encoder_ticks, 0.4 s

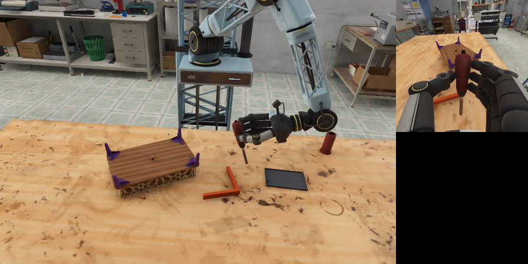R joints -31 52 13 104 -53 96 -97, 554 166 161, 3 -96 -29, -99 0 -11, 29, tips 0 -26 175, 30 26 178, 0 27 178, -30 24 177. Torso joints 483. Camera 1359 60 702, -83 -6 -56, -8 100 2
1692,2641,2200,3232,1441,3144,948,29,0,-26,175,30,26,178,0,27,178,-30,24,177,483

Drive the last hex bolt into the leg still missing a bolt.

1601,2667,2183,3253,1204,3135,869,15,0,-7,168,30,16,175,0,16,175,-30,16,174,483
